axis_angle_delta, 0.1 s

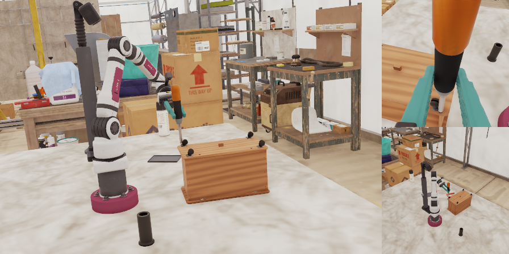R 274 38 296, 10 -89 -44, -100 -10 -2, 29. Camera -60 -1504 608, 23 95 -22, 96 -25 -8

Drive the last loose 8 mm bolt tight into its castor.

position: 0.0 0.0 0.0; rotation: -0.80 -0.60 -0.04 0.1; gripper: 0.0
